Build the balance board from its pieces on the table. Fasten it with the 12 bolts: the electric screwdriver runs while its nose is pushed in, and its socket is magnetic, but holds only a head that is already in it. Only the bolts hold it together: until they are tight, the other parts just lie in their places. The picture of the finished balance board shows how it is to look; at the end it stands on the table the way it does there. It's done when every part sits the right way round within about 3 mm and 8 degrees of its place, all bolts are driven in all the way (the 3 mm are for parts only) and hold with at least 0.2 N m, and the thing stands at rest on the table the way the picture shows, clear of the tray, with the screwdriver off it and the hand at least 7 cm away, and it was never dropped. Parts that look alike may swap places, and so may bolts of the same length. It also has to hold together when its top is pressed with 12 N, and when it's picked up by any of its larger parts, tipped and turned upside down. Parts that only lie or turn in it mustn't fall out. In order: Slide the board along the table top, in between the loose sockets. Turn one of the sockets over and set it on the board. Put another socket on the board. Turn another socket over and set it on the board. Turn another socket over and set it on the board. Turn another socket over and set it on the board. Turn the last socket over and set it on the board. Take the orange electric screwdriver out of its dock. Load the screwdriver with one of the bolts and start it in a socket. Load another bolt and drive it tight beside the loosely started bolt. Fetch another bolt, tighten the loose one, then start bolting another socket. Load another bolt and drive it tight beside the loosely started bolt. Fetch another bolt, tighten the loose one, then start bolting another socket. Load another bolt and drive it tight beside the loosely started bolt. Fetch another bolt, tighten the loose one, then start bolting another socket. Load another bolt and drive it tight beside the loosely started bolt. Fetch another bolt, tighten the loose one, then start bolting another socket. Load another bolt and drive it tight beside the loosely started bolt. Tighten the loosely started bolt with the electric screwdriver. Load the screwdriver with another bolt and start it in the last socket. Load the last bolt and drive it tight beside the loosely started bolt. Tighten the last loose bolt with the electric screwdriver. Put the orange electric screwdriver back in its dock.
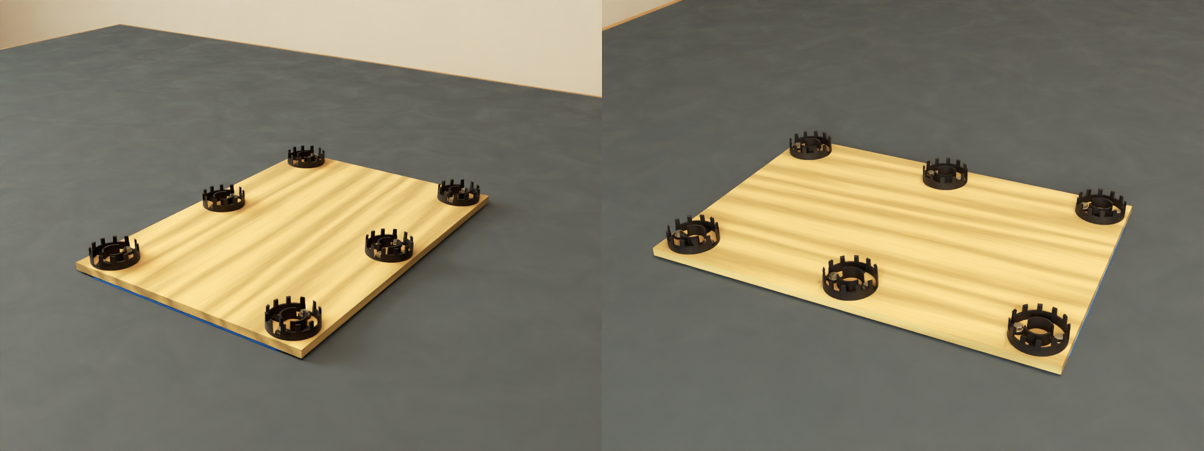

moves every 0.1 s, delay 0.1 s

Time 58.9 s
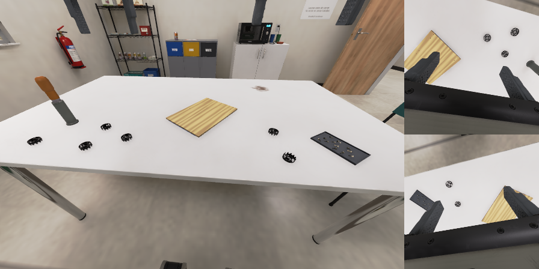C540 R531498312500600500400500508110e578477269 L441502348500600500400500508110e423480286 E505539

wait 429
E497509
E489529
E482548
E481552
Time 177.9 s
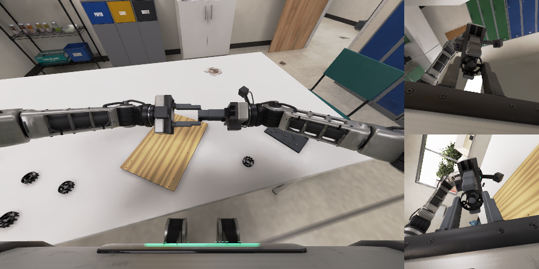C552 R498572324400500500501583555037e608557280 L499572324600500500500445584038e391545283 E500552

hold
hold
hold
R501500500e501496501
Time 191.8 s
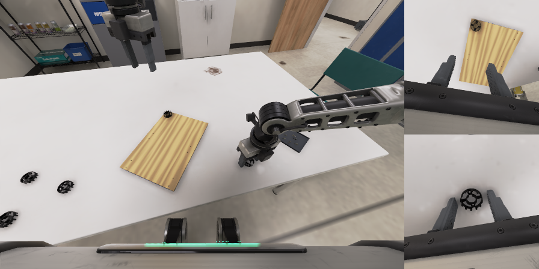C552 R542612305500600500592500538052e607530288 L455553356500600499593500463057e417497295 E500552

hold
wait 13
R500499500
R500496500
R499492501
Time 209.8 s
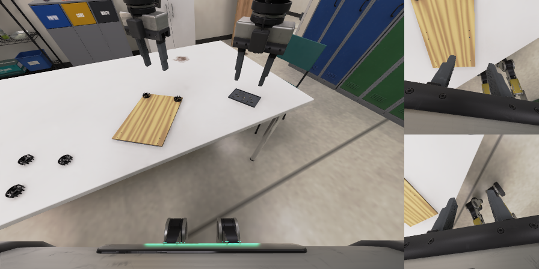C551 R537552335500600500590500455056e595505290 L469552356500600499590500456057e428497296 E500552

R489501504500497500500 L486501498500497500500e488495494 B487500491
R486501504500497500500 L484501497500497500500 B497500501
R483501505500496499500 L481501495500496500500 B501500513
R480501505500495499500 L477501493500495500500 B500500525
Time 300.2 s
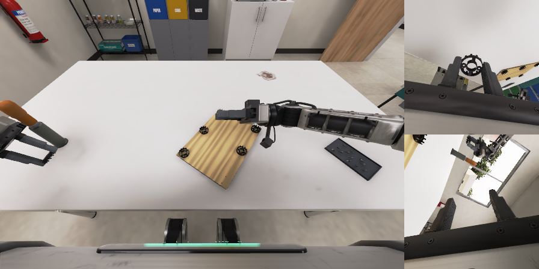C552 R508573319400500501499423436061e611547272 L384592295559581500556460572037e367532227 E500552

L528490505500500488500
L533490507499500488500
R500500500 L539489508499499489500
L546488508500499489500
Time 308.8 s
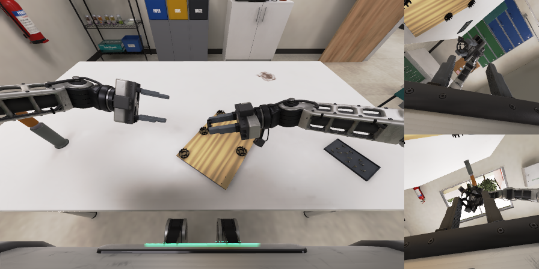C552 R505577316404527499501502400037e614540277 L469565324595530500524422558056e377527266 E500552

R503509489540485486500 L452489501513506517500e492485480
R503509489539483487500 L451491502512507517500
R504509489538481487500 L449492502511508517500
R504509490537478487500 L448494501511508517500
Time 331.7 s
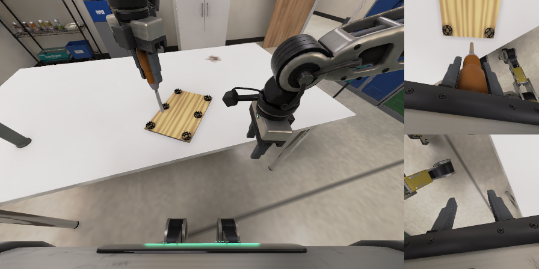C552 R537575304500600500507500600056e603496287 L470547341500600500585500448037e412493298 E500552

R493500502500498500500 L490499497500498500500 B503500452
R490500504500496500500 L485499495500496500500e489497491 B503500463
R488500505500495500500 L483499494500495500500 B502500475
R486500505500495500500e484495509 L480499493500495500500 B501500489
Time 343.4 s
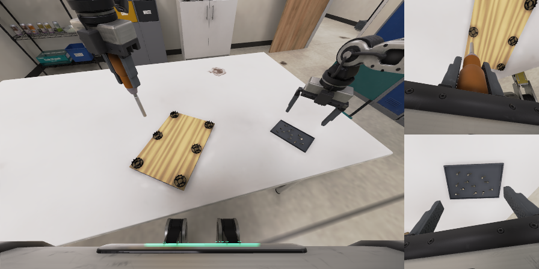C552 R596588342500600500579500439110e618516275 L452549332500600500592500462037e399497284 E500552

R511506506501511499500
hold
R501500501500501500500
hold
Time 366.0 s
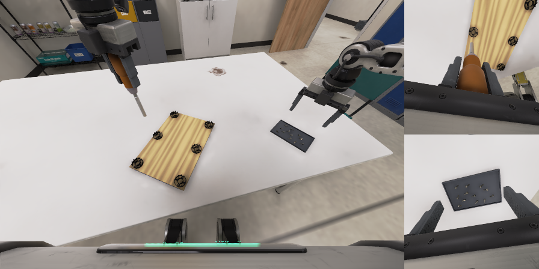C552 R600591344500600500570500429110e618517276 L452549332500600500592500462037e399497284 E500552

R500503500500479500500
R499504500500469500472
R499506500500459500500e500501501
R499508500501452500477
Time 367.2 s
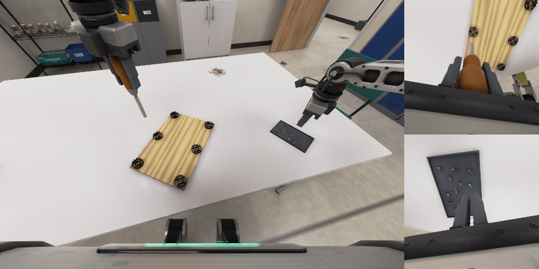C552 R600603342500600500554500584007e618524277 L453550329500600500593500462037e400497281 E500552

R500513500500494500500
R500509500
R500505500
hold
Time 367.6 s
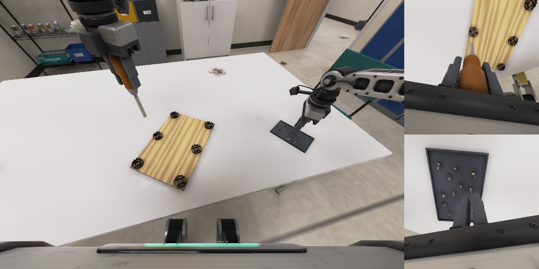C552 R600608342500600500547500588007e617526278 L453550329500600500593500462037e400497281 E500552

hold
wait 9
R500501500
R500503500
R500505500500499500500
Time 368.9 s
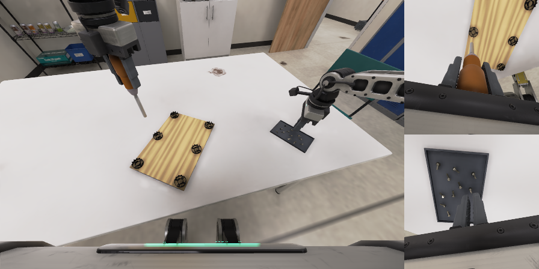C552 R600609342500600500547500588007e617526278 L453550329500600500593500462037e400497281 E500552

R500507499
R500508499500499500500
R501507500
R500505500
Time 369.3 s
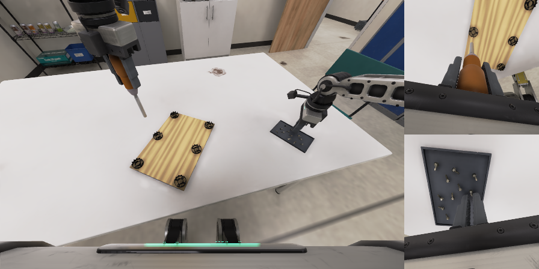C552 R600612342500600500546500589007e617527279 L453550329500600500593500462037e400497281 E500552

R500503500
hold
hold
hold
hold
hold
hold
R500501500
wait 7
R500501500500500500503
R500501500500500500503
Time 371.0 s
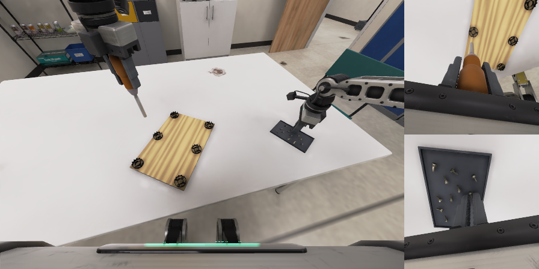C552 R600613342500600500546500589007e617528279 L453550329500600500593500462037e400497281 E500552

hold
R500501499500500500496
hold
hold
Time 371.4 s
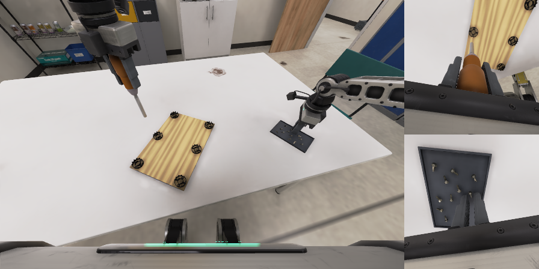C552 R600613342500600500546500589002e617528279 L453550329500600500593500462037e400497281 E500552

hold
hold
R501501500500500500495
hold
hold
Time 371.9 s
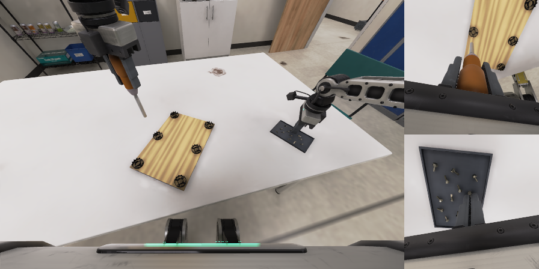C552 R600613342500600500546500589001e617528279 L453550329500600500593500462037e400497281 E500552

hold
hold
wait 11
L501499500
R500499500 L506499499500503500500
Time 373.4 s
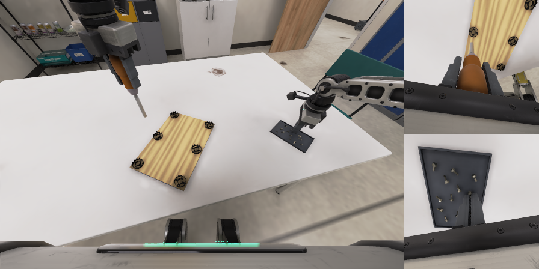C552 R600613342500600500546500589002e617528279 L453550329500600500593500462037e400497281 E500552

R499495500 L512499497500507500500
R494489499499498503500 L521498495500511500500
R487484496498496506500 L529497494500516500500
R478481493497493511500 L537499493500521500500
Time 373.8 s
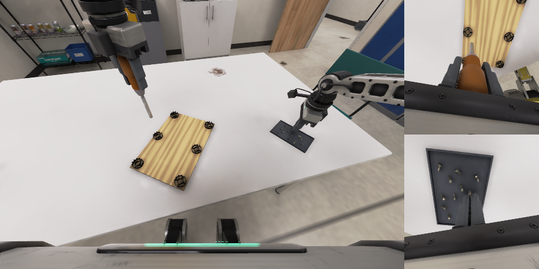C552 R597609341496600499543503590002e618527278 L462550327500600500585500447037e404496284 E500552

R468479491496490516500 L543500491500524500500
R457480488495488521500 L546501491499525500500
R448481486495486525500e499502502 L546502492499526500500
R445484484496485527500 L545505492500526500500
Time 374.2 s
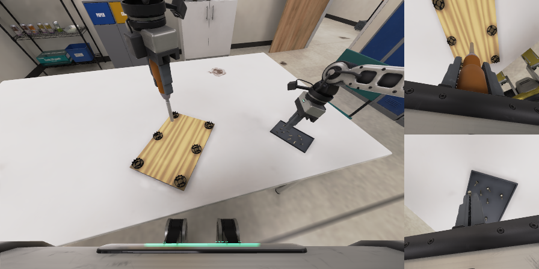C552 R579600336468594489523519595002e618527277 L481551324499600499559500419037e418495292 E500552

R445487484497486527500 L545508492500526499500
R446491484498487528500 L545510492500526500500
R446492484500488529500 L545511491500525500500
R446495484501489529500 L543512491500524500500
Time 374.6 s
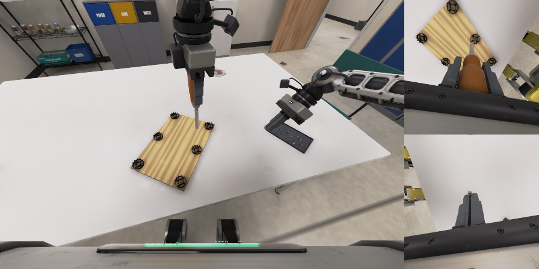C552 R558597330439576477496526597002e617532278 L499556321498600499527500404037e430498298 E500552

R446497484502490529500e492522508 L540512493500522499500e536509504
R447502485503492529500 L534510495500517499500
R450505485504493529500 L526507496500512500500
R456508487504495527500 L516503497500507500500
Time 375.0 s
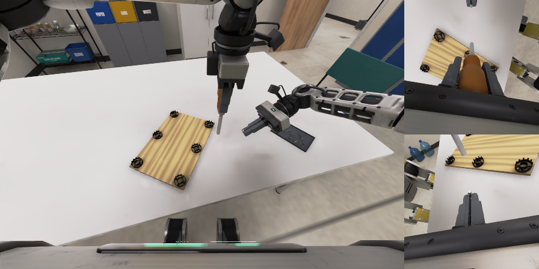C552 R534593325416545469473516595002e613539283 L515558321499600499497499400037e444499303 E500552

R463510489504496522500 L508503498500503500500
R473508492503498516500 L503501500
R483505495502499510500 L501500500
R493502497501500505500
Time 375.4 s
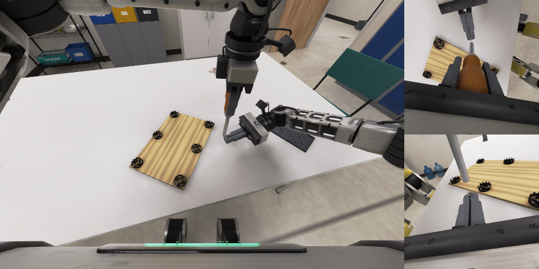C552 R520597320408519466466501594002e606553285 L518559320498600499492499400037e449501304 E500552

R498501499 L501500499
R500500500
hold
hold
hold
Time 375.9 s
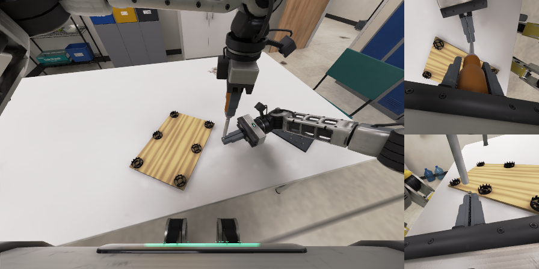C552 R519597320407517466466500594002e605556285 L519560320498600499492499400037e449501304 E500552

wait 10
L500501500
L499503501500500499500
L499505501
L500505500
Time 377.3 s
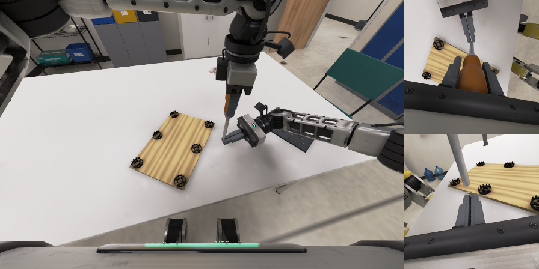C552 R519597320407517466466500594002e605556285 L518561320499600499492499400037e449502304 E500552

L501504500
L500503500
L500503500
L500502499
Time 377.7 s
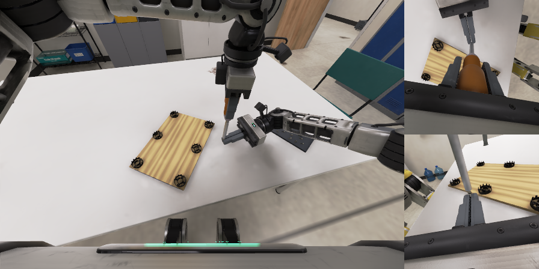C552 R519597320407517466466500594002e605556285 L518563320499600499492499400037e449502305 E500552

L500501499
L500501500
L500501501500498500500
L500500500500496500500
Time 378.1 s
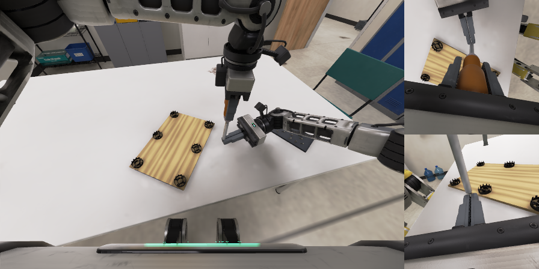C552 R519597320407517466466500594002e605556285 L518564320499600499492499400037e449503305 E500552

L500500500500490500500
L500500500500484500500
L500500500500479500500
L499499500501477500500
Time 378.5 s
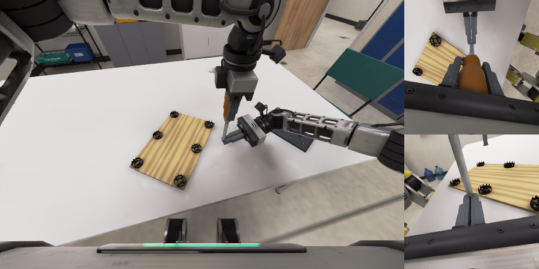C552 R519597320407517466466500594002e605556285 L518564320499600499516499401037e449502305 E500552

L499499499501475500500
L500499499500473500500
L501499500500473501500
L501499500500473501500
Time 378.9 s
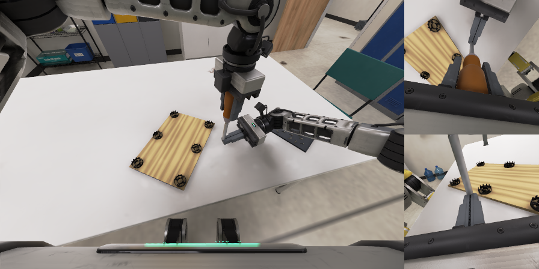C552 R519597320407517466466500594001e605556285 L518564320500600499549500413037e449501304 E500552

L500499500500473500500
L499499500501473500500e500491497
L499499500501473500500
L499499500500473500500
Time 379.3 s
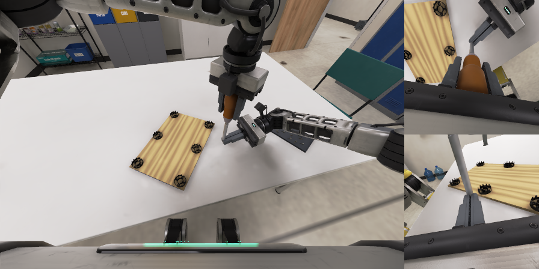C552 R519598320407517466466500594001e605556285 L518565320500600499580500440037e450498303 E500552

L500500500500473501500
L500499500500473501500
L500499500501482501500
hold
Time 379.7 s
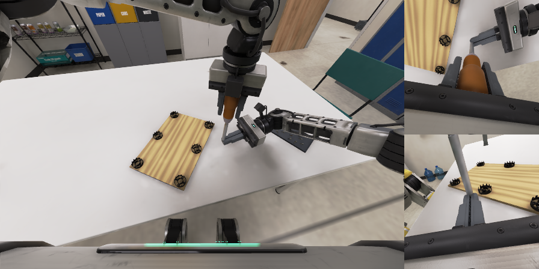C552 R519598320407517466466500594002e604556285 L519565320500600499597500477037e450496302 E500552

L499498500500502500500
L499498501500505500500
L500498500500504501500
hold
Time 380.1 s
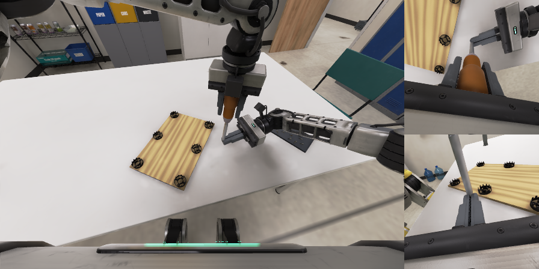C552 R518598320407517466466500594002e604556285 L519565320500600499596500473037e450496302 E500552

hold
hold
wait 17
R500501500500500500514
R500501500500500500507
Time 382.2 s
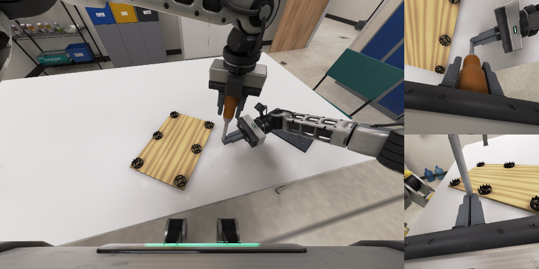C552 R519598320407517466466500594004e604556285 L519565320500600499596500473037e450496302 E500552

hold
R500499500
R501499501 L500498500
R503499501 L499496500
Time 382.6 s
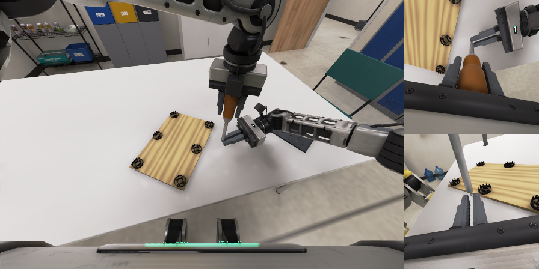C552 R519598320407517466466500594007e604556285 L518565320499600499596500473037e451496302 E500552

R507498503501500498500 L495496501500501499500
R513497505501500495500 L489496501
R521495508502500490500 L481499502500503500500
R530492511504500485500 L474503504500504500500
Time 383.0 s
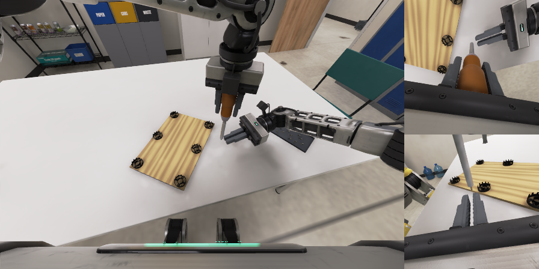C552 R522597321408520466466501594007e606554284 L516563320500600499596500472037e448495302 E500552

R538491514506500479500e515466498 L469510505500505500500e473501499
R545492517508500473500 L466517504500505501500
R550494519509501470500 L471519503500504501500
R552498520509502469500 L478517502500504500500
